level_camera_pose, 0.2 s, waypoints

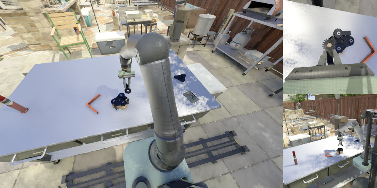R -107 512 479, -4 93 -37, -92 -18 -36, 20. Base. Head -13 52. Camera 651, 0 79 62, 100 0 0
R473628370496593463408482464020 B500500500 E500500

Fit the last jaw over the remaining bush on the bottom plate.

R462624364494589455402487487010
